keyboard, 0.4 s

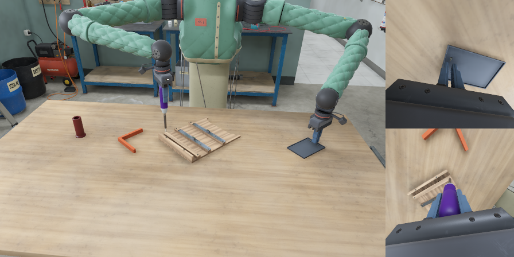R -127 553 1151, -1 100 0, -41 0 91, 33. L 565 733 1089, 1 100 1, -80 1 -60, 8. Base. Camera 760, 0 53 85, 100 0 0

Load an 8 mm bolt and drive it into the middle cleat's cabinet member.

R> d1 f5 x33
